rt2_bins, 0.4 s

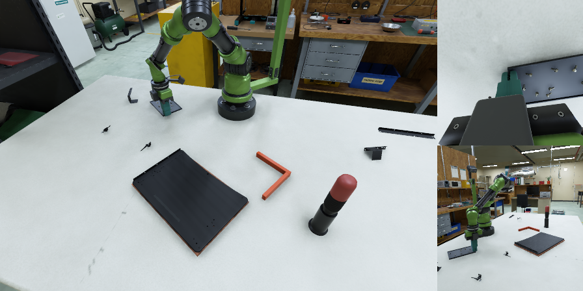R -121 -287 15, -2 0 -100, -99 -14 2, 3. Camera 678 -441 542, -65 33 -69, 47 88 -2

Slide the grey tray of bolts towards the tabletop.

0 150 124 128 128 128 128 244
